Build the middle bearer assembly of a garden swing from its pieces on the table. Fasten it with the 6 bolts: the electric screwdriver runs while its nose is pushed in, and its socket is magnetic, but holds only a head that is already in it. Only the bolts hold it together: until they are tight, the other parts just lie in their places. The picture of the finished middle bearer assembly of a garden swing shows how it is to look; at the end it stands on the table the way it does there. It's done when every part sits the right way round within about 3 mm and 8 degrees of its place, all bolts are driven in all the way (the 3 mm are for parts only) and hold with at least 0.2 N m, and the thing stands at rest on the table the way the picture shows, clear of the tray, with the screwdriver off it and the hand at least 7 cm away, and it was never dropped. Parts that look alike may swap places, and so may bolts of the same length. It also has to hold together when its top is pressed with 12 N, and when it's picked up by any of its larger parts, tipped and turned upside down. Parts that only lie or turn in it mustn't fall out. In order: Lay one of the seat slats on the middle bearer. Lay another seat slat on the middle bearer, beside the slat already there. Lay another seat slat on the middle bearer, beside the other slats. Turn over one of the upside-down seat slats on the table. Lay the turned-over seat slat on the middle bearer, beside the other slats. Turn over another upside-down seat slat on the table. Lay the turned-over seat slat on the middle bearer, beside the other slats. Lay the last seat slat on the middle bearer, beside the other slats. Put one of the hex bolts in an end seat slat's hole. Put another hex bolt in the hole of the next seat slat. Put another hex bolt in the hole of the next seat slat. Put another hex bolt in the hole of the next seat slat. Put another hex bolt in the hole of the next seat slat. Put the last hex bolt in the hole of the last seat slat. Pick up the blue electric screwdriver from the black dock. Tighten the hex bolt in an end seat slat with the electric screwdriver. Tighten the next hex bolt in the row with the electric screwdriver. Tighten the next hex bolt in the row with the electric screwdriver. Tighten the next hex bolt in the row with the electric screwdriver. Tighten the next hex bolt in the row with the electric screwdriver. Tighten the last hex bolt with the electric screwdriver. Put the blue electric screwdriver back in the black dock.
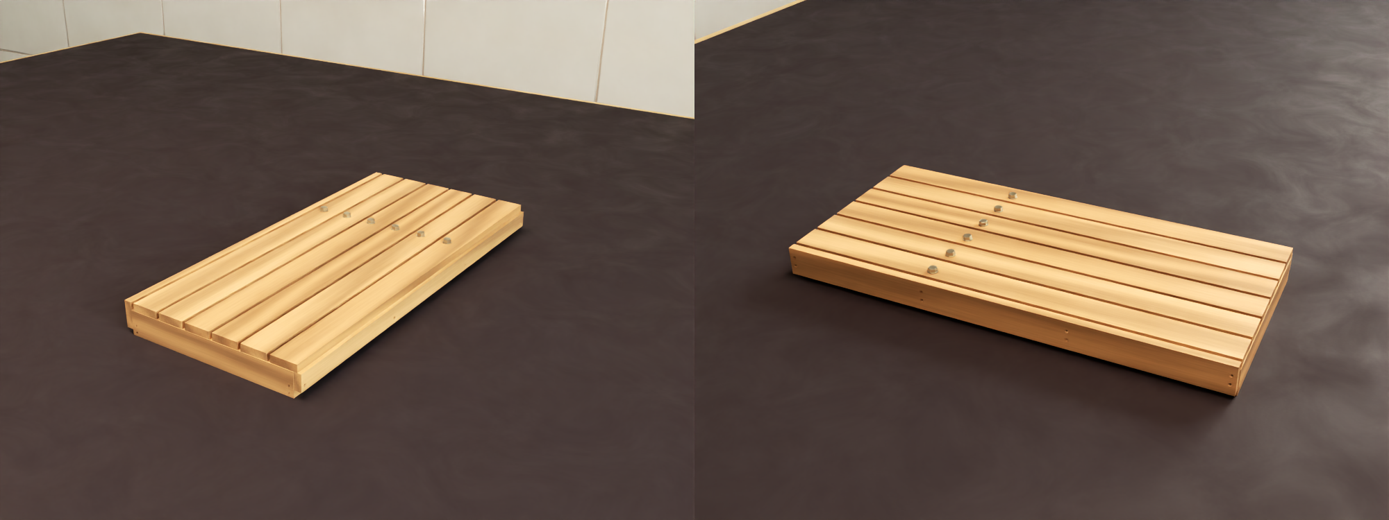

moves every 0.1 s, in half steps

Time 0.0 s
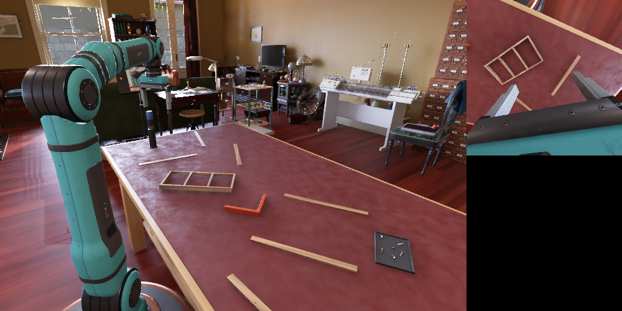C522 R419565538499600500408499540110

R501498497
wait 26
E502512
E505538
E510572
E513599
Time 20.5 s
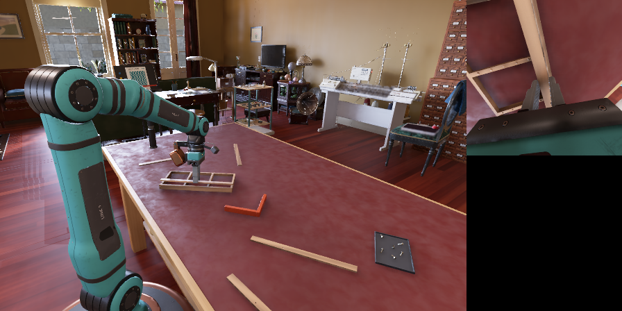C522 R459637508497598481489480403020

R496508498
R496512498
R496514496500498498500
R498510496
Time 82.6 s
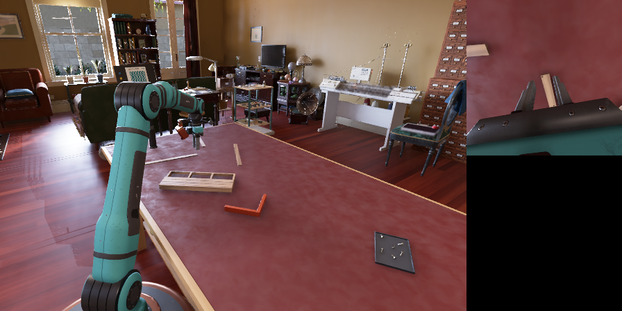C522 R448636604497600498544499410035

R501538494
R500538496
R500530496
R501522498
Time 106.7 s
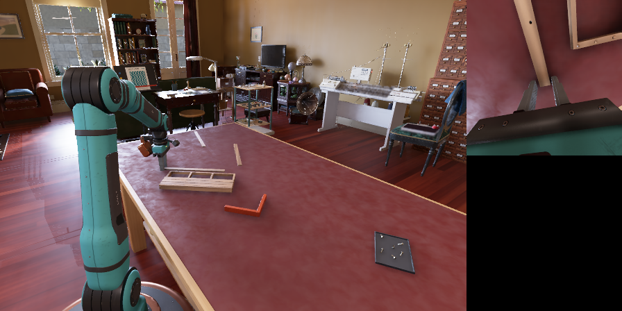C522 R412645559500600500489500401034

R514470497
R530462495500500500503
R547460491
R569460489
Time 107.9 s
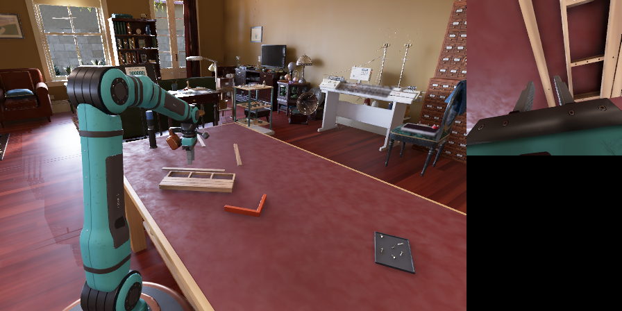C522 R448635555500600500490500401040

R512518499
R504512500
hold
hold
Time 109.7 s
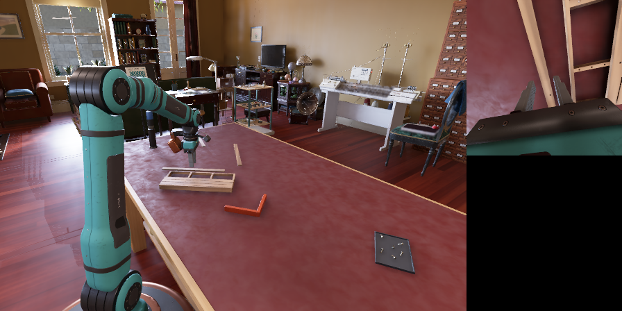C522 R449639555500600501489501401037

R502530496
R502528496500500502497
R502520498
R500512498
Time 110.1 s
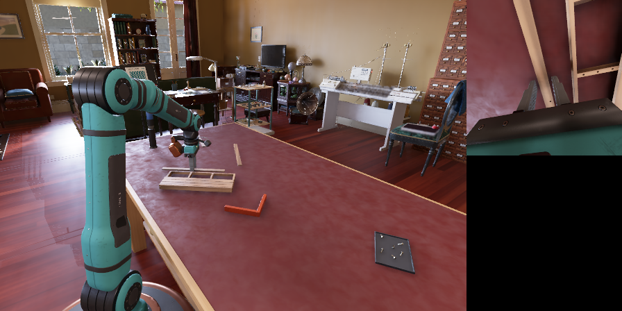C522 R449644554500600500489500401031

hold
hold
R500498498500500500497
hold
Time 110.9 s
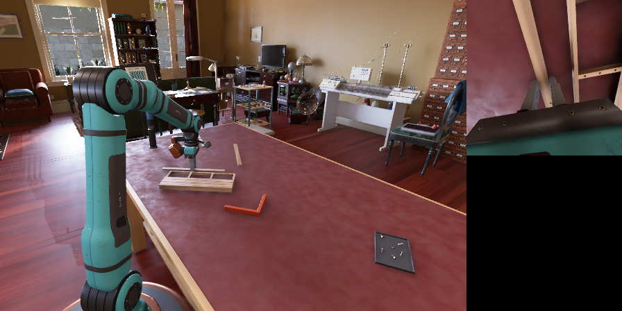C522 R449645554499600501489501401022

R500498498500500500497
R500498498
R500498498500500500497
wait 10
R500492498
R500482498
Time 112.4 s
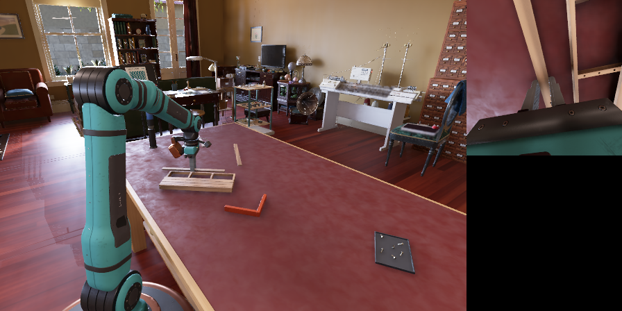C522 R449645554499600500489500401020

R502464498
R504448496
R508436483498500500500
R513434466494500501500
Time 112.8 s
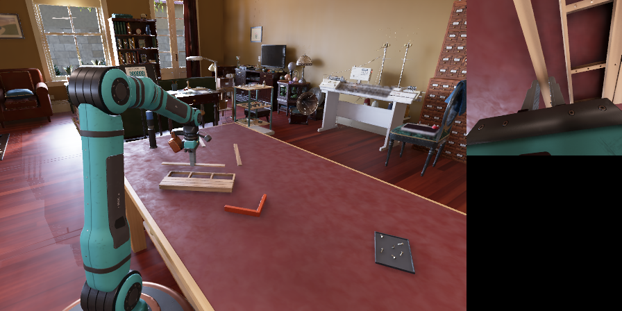C522 R450636553499600500489500401020

R522442439490500501500
R527454417486500501500
R536474400484500502500
R539492393482500502500
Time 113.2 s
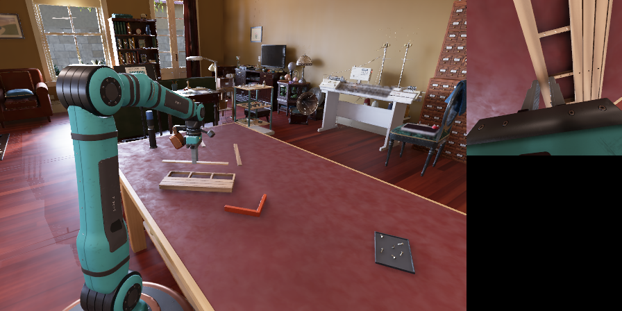C522 R454629541498600493490493401020

R540510401482502502500
R534520418484502502500
R522530443488500501500
R512536466492500501500
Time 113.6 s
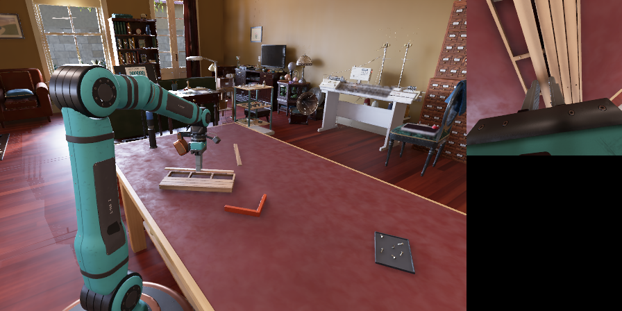C522 R460632527497599485489484402020

R506534483
R501528494
R500518496
hold
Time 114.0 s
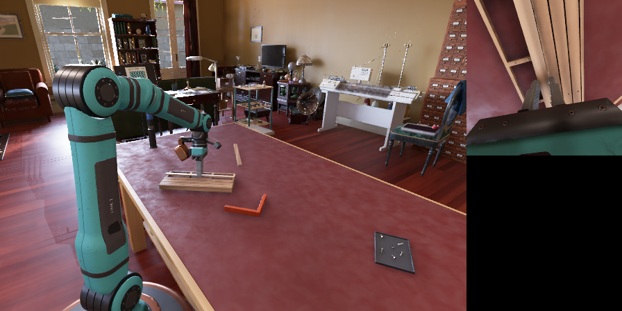C522 R461638525497598483489482402020

R500502498
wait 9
R498500500
R498502500
R498504500
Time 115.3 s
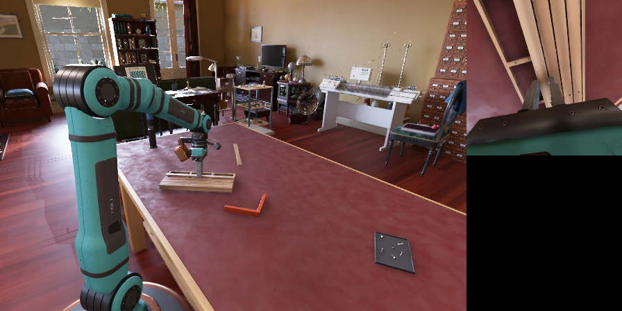C522 R461639525497598483489482402020

R498504500500500498500
R498504498
R498502498
hold
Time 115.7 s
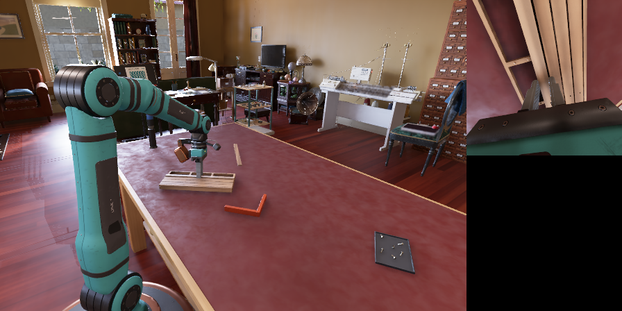C522 R461640525498598483489482402020

hold
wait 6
R500498498500500500506
hold
hold
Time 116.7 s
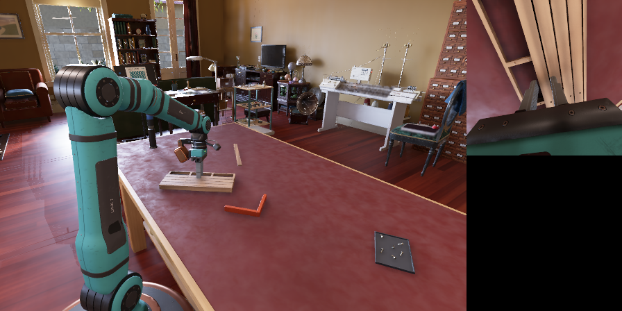C522 R461640525498598482489482402026

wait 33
R500494500
R500488498500500500505
R500478500
R502468502500504500500
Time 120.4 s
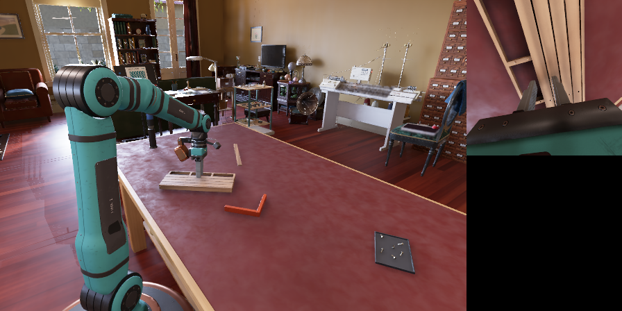C522 R461638525498598482489482402031

R511460511502512500500
R522458520502522500500
R537462535504534499500
R554470552506548499503
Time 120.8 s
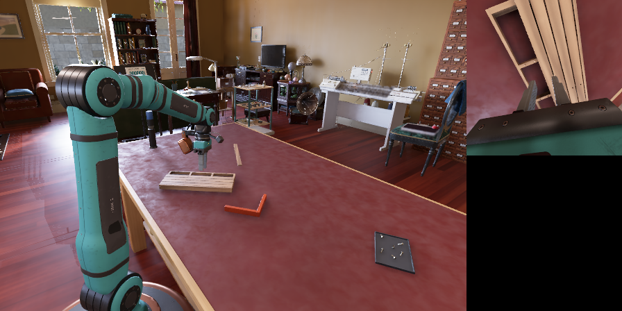C522 R464632528496599484478483404031

R568478565508560498500
R579486574510570497500
R585490579511574495500
R588492582511578494503
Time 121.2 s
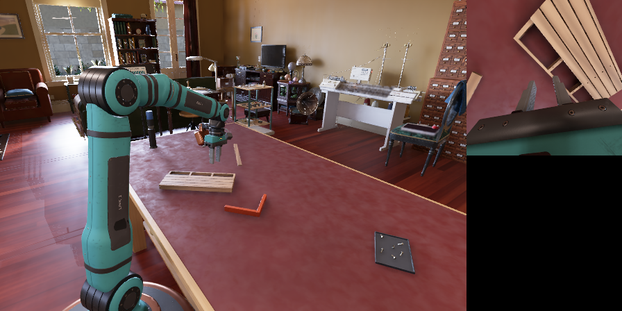C522 R479629542492599492438489422037

R589492581510578493500
R589492578509578492500
R590494576508576491500
R586496576507572490503
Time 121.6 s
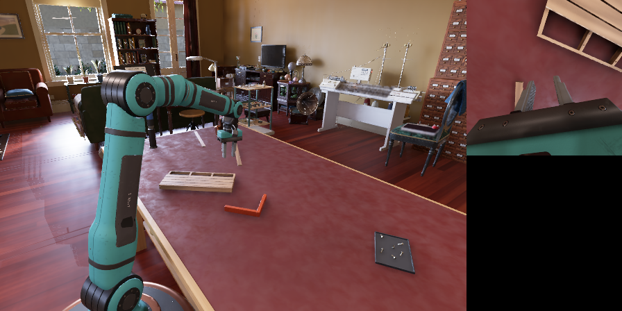C522 R493628555493600499412494454037

R577504569506564489500
R564514557504554491500
R547520540504540493500
R529524526503526495500
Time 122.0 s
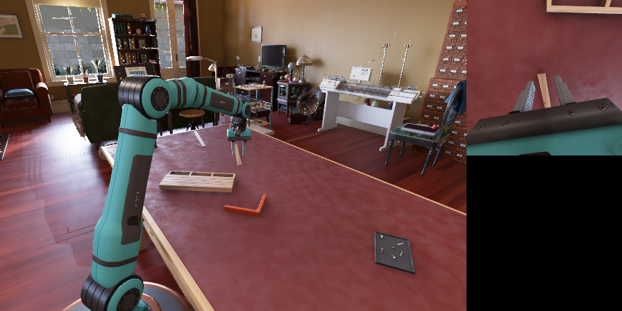C522 R506631566498600503401499489040

R515522512503514496500
R506520505
R502512500
hold
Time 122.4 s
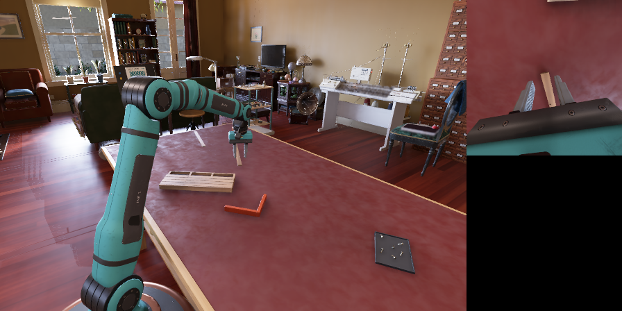C522 R507634567500600504400500493040

hold
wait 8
R498500498
R496504498
R496512498500500500494
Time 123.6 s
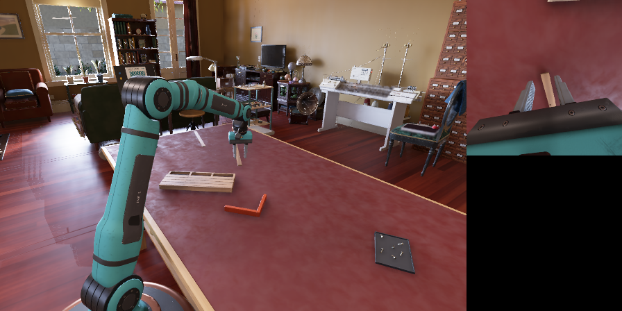C522 R507635567500600504400500493040

R496522500
R498532500500500500494
R500538498
R500538496
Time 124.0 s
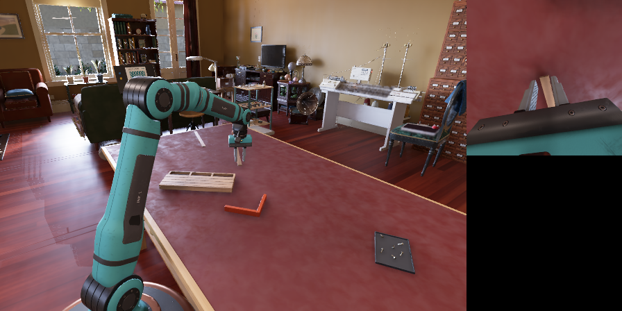C522 R507640567500600504400500493028

R498530498
R498522500
R496512500
R498508498
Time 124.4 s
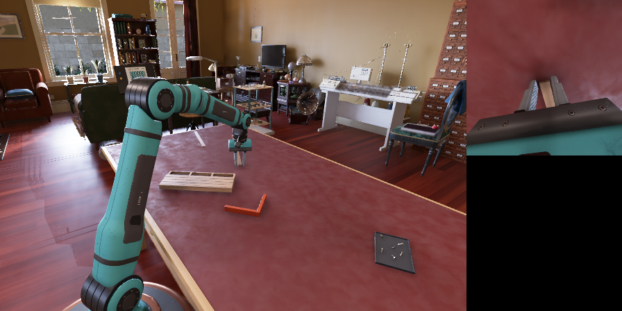C522 R507645567500600504400500493028

hold
hold
R498498500500500500494
hold
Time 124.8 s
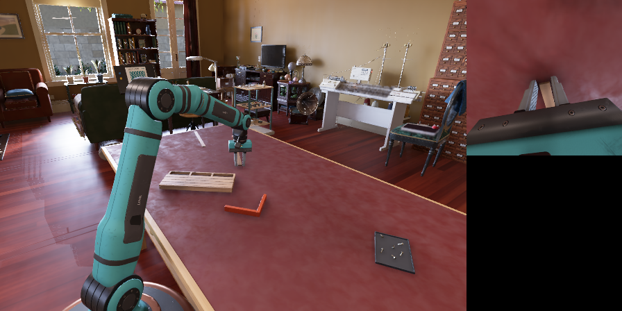C522 R507645567500600504400500493024

R498498500500500500494
hold
R498496498500500500494
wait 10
R500490500
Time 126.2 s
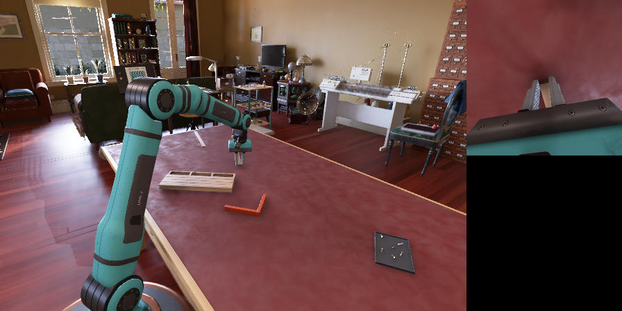C522 R507645567500600504400500493020

R500478500498500500500
R496460502494504500500
R488440503490512499500
R478426504484526499500
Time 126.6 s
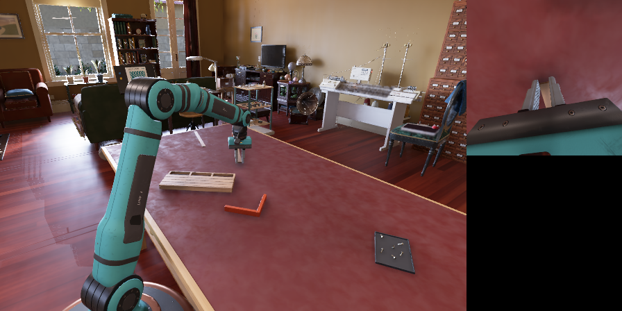C522 R506640567500600501400500495020

R464420502480540501500
R452420502478556502500
R440424505476566505500
R434428508477574507500
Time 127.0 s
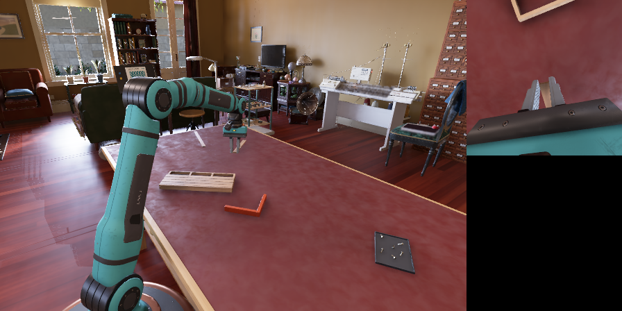C522 R501628568498600490402500520020

R428432510476576510500
R426432509477576513500
R426432509480576517500
R426430512480574521500
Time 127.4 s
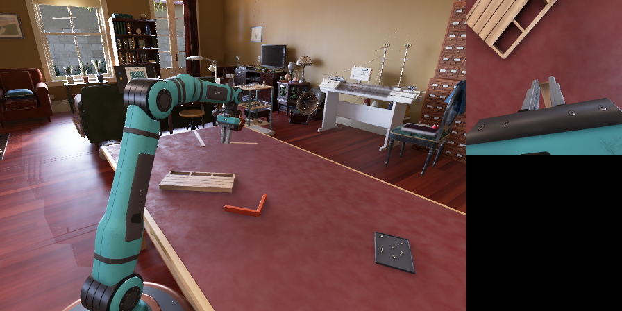C522 R487615570482596480424500565020

R424428513483574523500
R421426512483574528500
R421424509486574529500
R422422511490574533500
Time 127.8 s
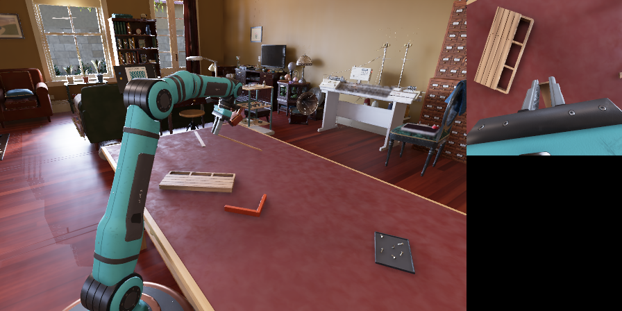C522 R474603572460590483460500592020

R423420512494574534500
R420418515497572537500
R418414515498568540500
R412410517504560546500
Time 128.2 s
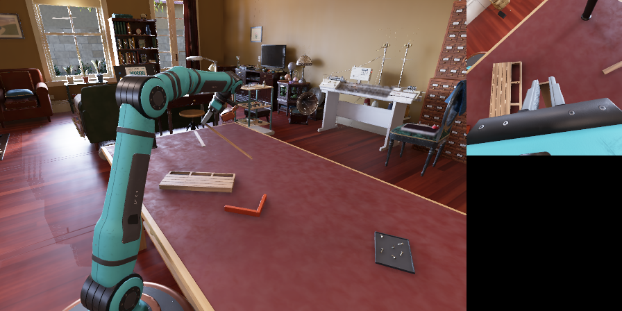C522 R460590574438579502502500600020

R410404516509552552500
R409404518513542559500
R410406517518532564500
R413420516522524569500
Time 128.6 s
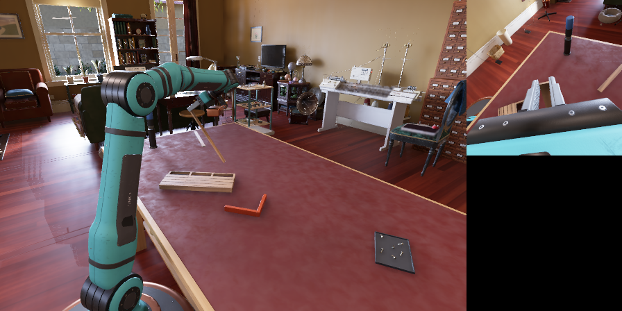C522 R446575577422558522527500596020

R418436512526516572500
R427458510528510575500
R436480511530506576500
R447504507528504575500
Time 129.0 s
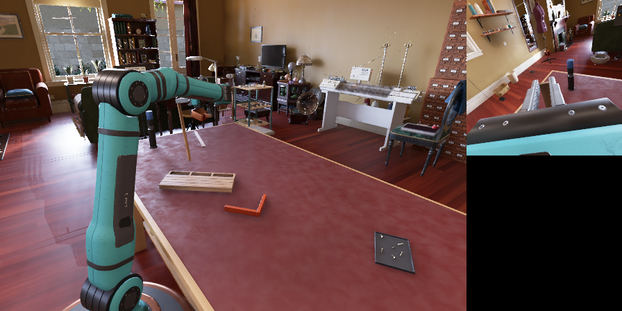C522 R431565580407511536536500593020

R459522505527502571500
R480534497524502561500
R502538493521500548500
R528536483514500529500
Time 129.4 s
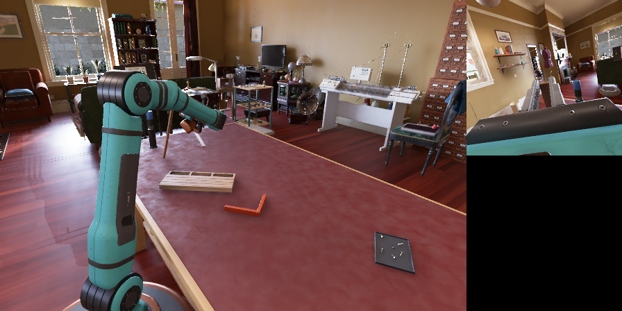C522 R426570580411471536537501593020

R551532476
R573528467501500502500
R587530464498500494500
R595532462495500487500
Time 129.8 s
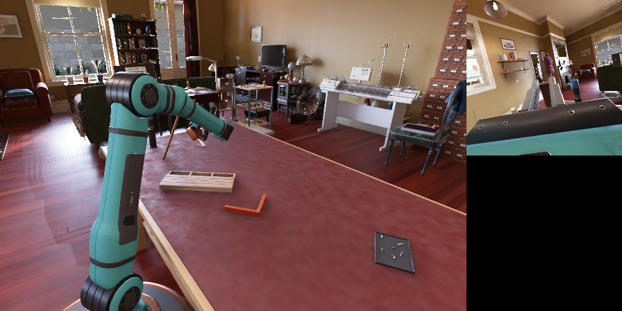C522 R437576576413466535537500593020

R599536461494500479500
R600540460491500471500
R600546460487500467500
R597552462484500459500
